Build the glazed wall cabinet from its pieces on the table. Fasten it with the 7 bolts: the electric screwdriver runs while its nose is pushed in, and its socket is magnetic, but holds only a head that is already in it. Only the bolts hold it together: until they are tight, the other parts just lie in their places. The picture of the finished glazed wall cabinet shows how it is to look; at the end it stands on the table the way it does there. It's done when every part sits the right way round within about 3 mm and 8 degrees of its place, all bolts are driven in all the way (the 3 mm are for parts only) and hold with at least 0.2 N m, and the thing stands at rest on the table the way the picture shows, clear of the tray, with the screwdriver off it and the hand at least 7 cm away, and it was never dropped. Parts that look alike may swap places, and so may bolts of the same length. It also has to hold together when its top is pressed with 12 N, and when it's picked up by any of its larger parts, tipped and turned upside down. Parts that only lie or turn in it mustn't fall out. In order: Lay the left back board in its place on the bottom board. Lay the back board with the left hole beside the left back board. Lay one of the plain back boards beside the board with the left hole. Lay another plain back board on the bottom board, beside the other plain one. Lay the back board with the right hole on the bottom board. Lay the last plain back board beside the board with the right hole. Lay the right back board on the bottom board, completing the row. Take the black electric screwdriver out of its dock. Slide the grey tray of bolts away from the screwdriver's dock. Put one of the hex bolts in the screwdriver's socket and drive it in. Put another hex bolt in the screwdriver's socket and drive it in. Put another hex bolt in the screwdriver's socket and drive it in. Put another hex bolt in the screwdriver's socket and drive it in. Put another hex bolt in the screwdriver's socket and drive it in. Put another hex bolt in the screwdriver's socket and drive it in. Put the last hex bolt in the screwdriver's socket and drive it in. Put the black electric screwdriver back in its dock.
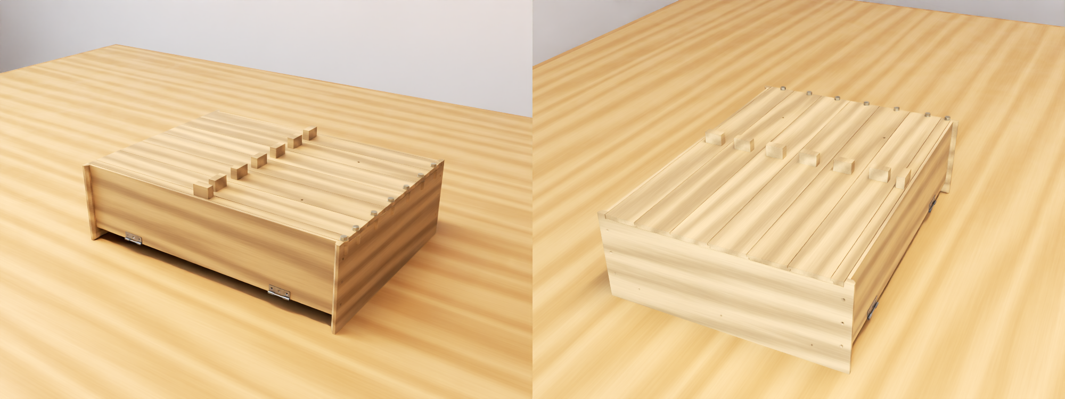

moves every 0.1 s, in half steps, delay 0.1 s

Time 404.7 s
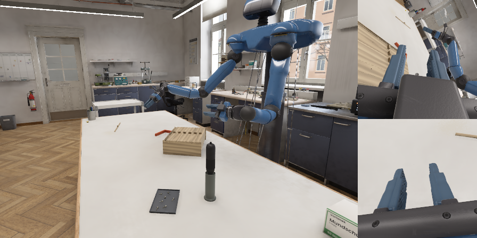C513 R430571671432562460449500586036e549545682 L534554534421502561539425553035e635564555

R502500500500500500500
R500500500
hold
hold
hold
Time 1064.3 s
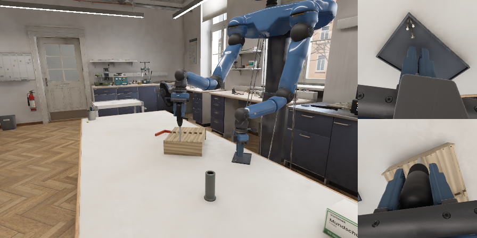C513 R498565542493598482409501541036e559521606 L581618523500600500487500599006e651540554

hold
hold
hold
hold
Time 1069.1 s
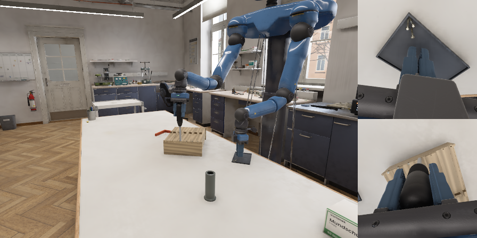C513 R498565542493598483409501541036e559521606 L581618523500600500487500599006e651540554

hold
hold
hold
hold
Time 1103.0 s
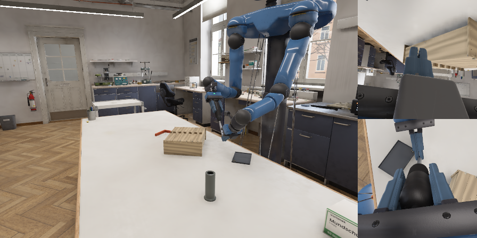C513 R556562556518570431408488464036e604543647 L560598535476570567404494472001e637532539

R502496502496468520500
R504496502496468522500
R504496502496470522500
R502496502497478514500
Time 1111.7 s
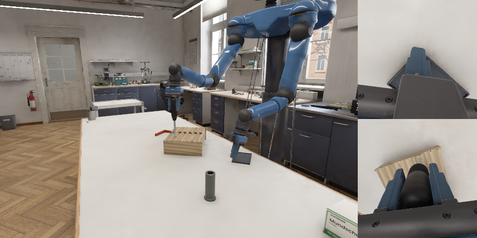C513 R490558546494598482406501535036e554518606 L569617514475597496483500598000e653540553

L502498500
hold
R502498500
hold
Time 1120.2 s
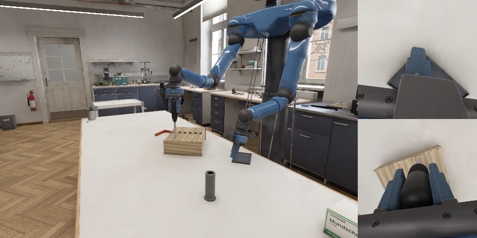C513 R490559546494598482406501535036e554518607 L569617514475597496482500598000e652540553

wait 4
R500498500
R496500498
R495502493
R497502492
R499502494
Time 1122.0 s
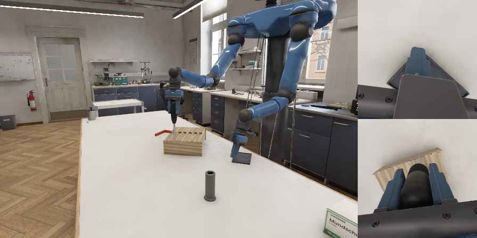C513 R490561544493598482406500535036e554517605 L569617514475597496482500598000e652540553

hold
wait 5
R502498498500500498500
R502494496
R502492498
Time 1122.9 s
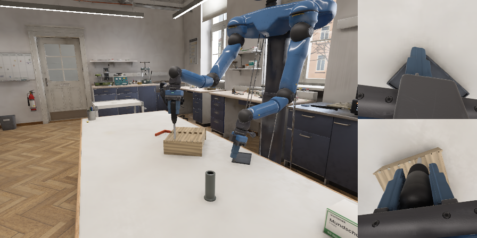C513 R490561544494598482406501535036e554517605 L569617514475597496482500598000e652540553

R500492502
R498494504
R498496504
R500498502
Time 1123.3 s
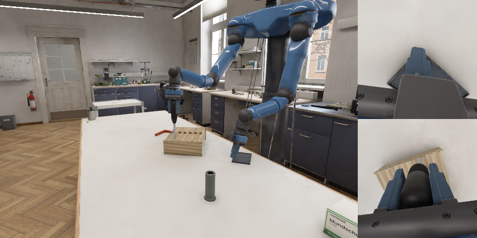C513 R490560544494598482406501535036e553517605 L569617514475597496482500598000e652540553

R502500500
R502502500
R500502500
hold
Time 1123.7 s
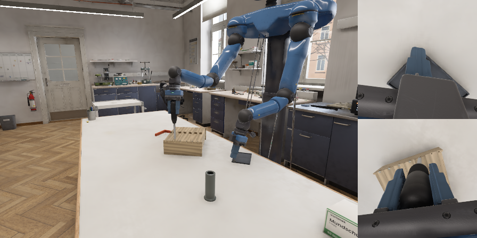C513 R490561544494598482406501535036e554517605 L569617514475597496482500598000e652540553

hold
hold
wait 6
R500500500
R502496498
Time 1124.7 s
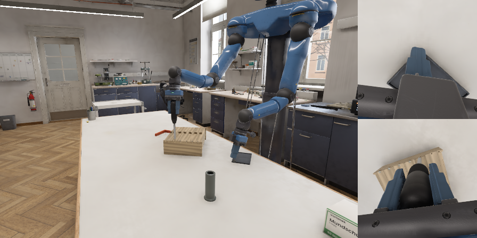C513 R490561544494598482406501535036e554517605 L569617514475597496482500598000e652540553

R504492498
R500492500
hold
R498496502
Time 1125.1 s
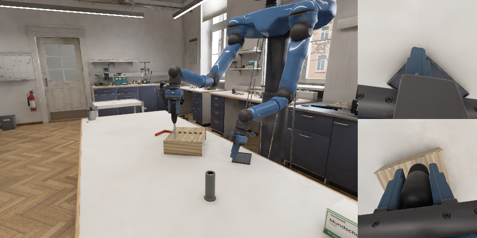C513 R490560544494598482406501535036e554517605 L569617514475597496482500598000e652540553

R500498502
R500500502
R500502502
R500502502
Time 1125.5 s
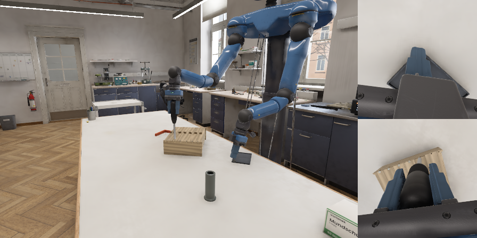C513 R489561544494598482406501535036e553517605 L569617514475597496482500598000e652540553

R500502502
hold
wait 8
R502498500
R504492500
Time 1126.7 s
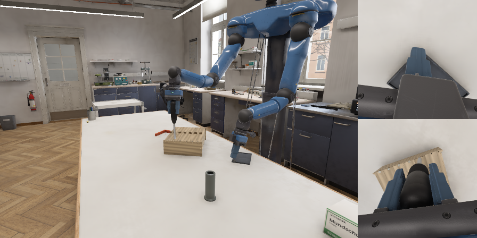C513 R489561544494598482406501535036e554517606 L569617514475597496482500598000e652540553

R506488503
R505484507
hold
hold
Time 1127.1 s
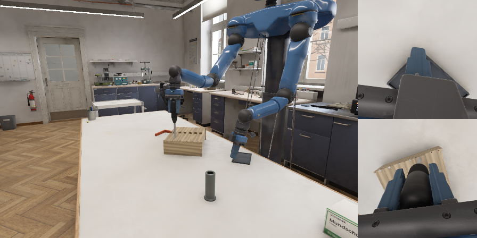C513 R490559545494598482406501535036e554518606 L569617514475597496482500598000e652540553

hold
R500496500
hold
hold
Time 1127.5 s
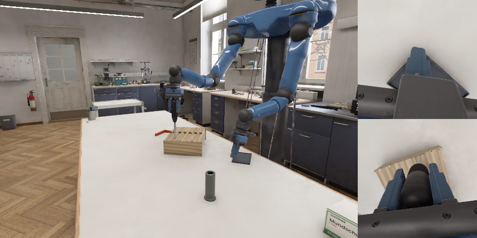C513 R490559545494598482406501535036e554518606 L569617514475597496482500598000e653540553

hold
hold
hold
hold
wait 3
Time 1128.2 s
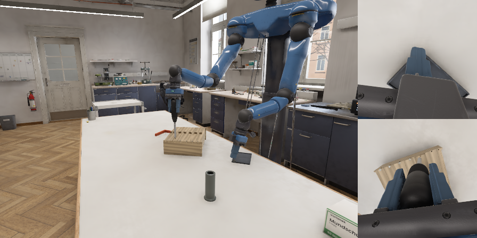C513 R490559545494598482406501535036e554518606 L569617514475597496482500598000e652540553

hold
hold
hold
hold
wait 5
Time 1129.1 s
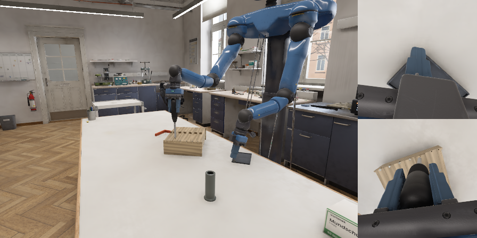C513 R490559545494598482406501535036e554518606 L569617514475597496482500598000e652540553

hold
hold
hold
hold
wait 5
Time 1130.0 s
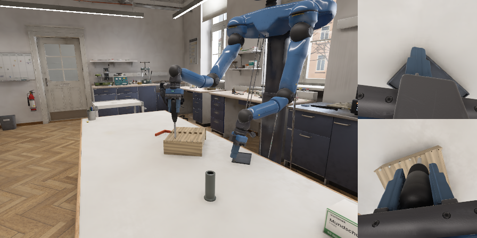C513 R490559545494598482406501535036e554518606 L569617514475597496482500598000e652540553

hold
hold
hold
hold
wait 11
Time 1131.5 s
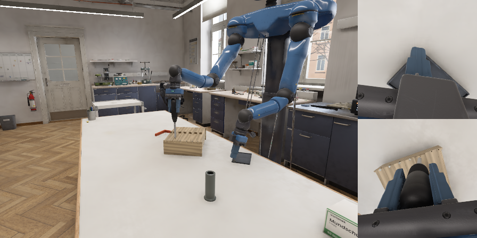C513 R490559545494598482406501535036e554518606 L569617514475597496482500598000e652540553

hold
hold
hold
hold
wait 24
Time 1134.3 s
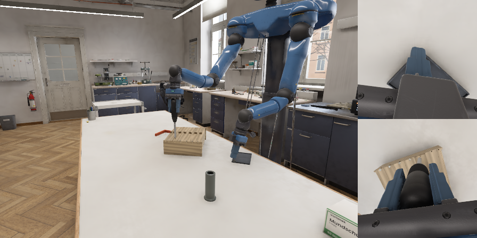C513 R490559545494598482406501535036e554518606 L569617514475597496482500598000e652540553

hold
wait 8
R498498498
R496500496
R496502496
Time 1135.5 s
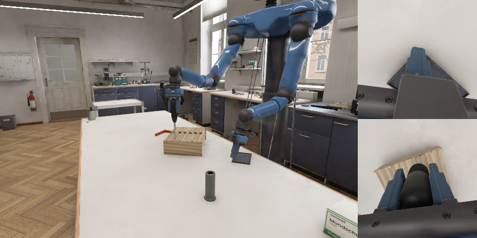C513 R490559545494598482406501535036e554517606 L569617514475597496482500598000e652540553

R498502498
R500502498
hold
R502500500
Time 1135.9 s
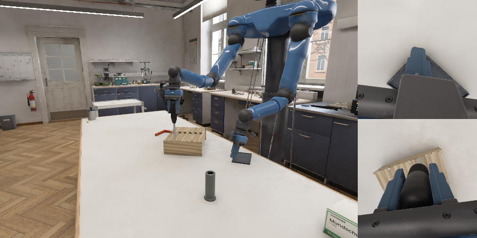C513 R489560544494598482406501535036e553517605 L569617514475597496482500598000e652540553

hold
R502500500
R500502500
hold
hold
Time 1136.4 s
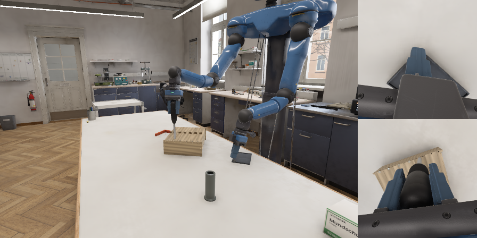C513 R489561544494598482406501535036e553517605 L569617514475597496482500598000e652540553

hold
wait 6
R502498500
R502494498
R500492498
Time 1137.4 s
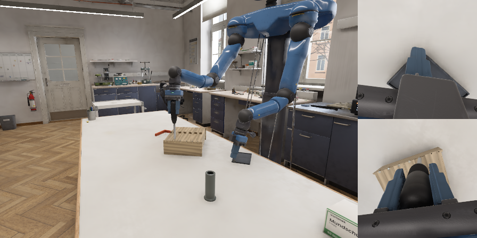C513 R490561544494598482406501535036e554517605 L569617514475597496482500598000e652540553

R498492500
R498494502500500500500
hold
R500498500
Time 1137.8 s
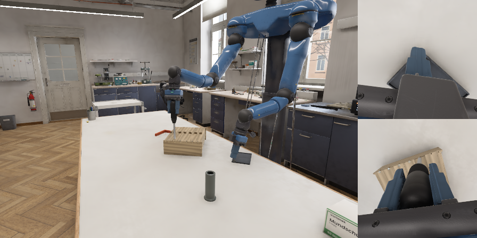C513 R489560544495598482406501535036e553517605 L569617514475597496482500598000e652540553

R500500500
R500500502
R502500502
hold
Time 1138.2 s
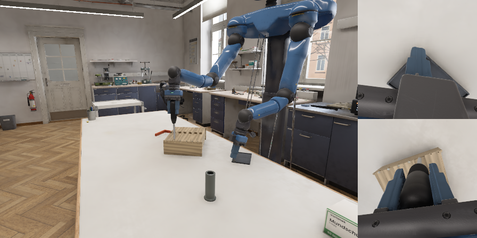C513 R489561544494598482406501535036e553517605 L569617514475597496482500598000e652540553

hold
hold
hold
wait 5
R502496500
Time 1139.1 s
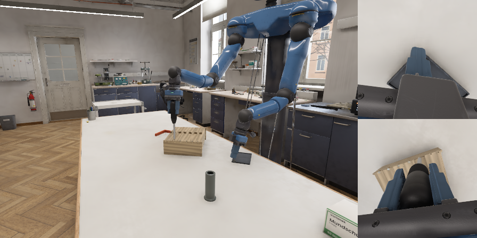C513 R489561544494598482406501535036e553517605 L569617514475597496482500598000e652540553

R502490498
hold
R500492500
hold
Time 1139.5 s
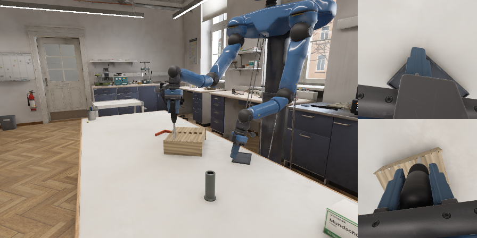C513 R489560544495598482406501535036e553517605 L569617514475597496482500598000e652540553

R502496504
R502500502
R500502502
R500502500
R500502500
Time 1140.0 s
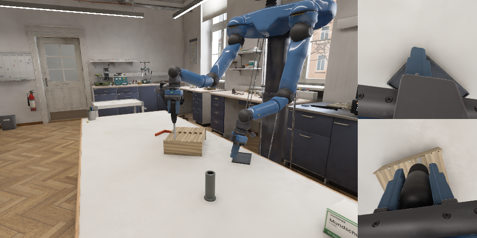C513 R489561544494598482406501535036e553517605 L569617514475597496482500598000e652540553

hold
hold
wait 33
R500498500
hold
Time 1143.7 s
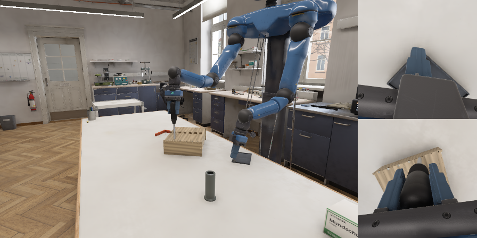C513 R489561544494598482406501535036e553517605 L569617514475597496482500598000e652540553

R498498500
hold
R502500502
hold
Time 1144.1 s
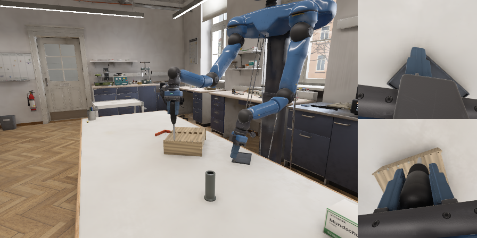C513 R489562544495598482406501535036e553517605 L569617514475597496482500598000e652540553

R502500502
hold
R500500500
hold
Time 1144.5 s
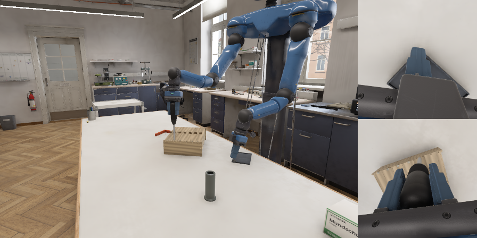C513 R489562544495598482406501535036e553517605 L569617514475597496482500598000e652540553

hold
R502498500
hold
hold
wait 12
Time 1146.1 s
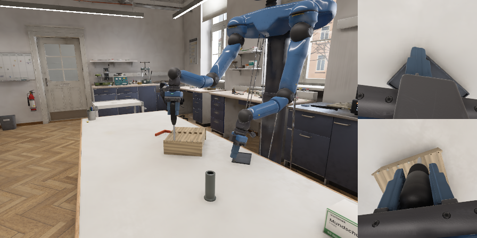C513 R489562544494598482406501535036e553517605 L569617514475597496482500598000e652540553

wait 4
R500502500
R500506500
R500512500
R500514500
R500512500
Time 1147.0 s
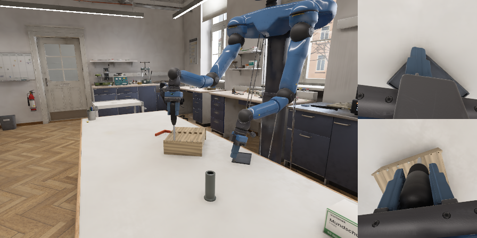C513 R489563544494598482406501535036e553517605 L569617514475597496482500598000e652540553

R500512500500502500500
hold
R502512500
R500514502
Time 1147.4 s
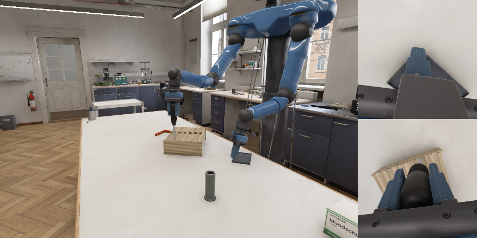C513 R489563544494598482407501536036e553517605 L570617514475597496482500598000e652540553

hold
R500514500
hold
R500516500
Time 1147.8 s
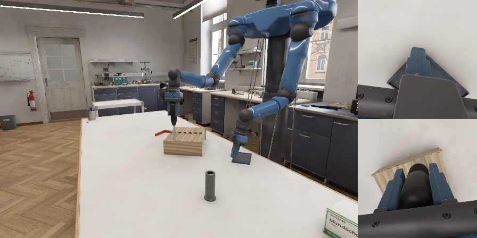C513 R489564544494598482407501536036e553517605 L570617514475597496482500598000e652540553

R500516502500502500500
hold
hold
R500516500
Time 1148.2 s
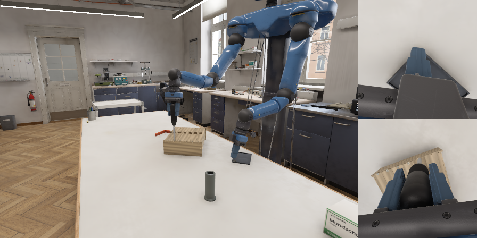C513 R489564544494598482407501537036e553517605 L570617514475597496482500598000e652540553

hold
hold
hold
R500516502500502500500
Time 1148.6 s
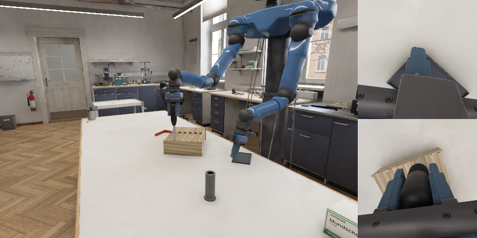C513 R489564544494598482407501537036e553517605 L570617514475597496482500598000e652540553

hold
hold
R500516500
hold
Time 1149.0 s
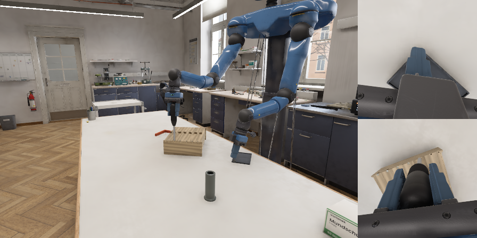C513 R489564544494598482407501537036e553517605 L570617514475597496482500598000e652540553

hold
R500518502
R500516502500502500500
hold
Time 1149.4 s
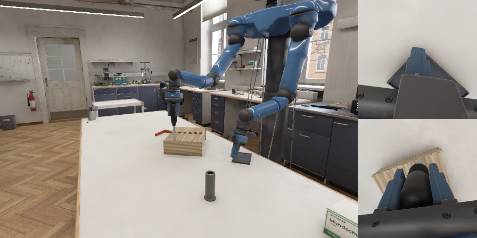C513 R489564544494598482407501537036e553517605 L570617514475597496482500598000e652540553

R500516500
hold
R500518500
hold
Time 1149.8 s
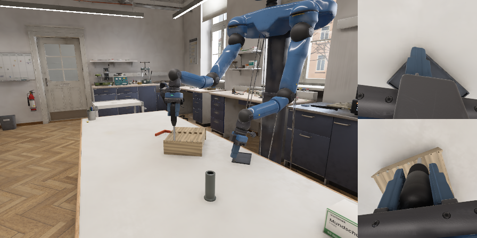C513 R489564544493598483408501538036e553517605 L570617514475597496482500598000e652540553

R500516502
R500516502500502498500
hold
R500516500
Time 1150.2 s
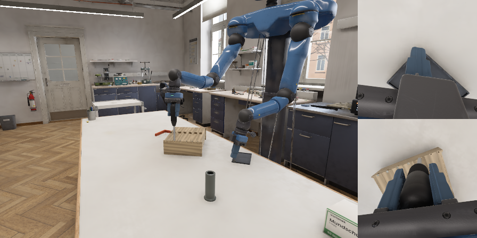C513 R489564544494598482408501539036e553517605 L570617514475597496482500598000e652540553

hold
R502518500
hold
R502518502500502500500
